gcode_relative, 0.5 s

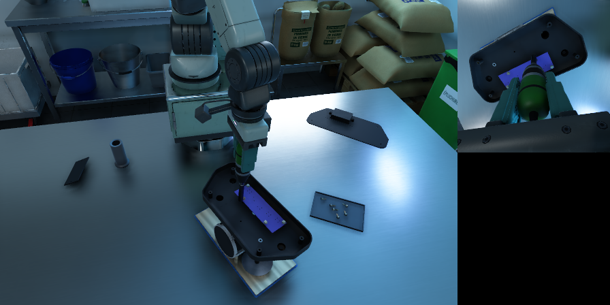R 417 25 1032, 1 -2 -100, -99 -14 0, 35. Camera 883 -114 1517, -70 16 -69, 20 98 2

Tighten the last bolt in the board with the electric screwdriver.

G91 G1 X-1.4 Y3.3 Z12.8 A0.0 B0.0 C0.0 S25.9
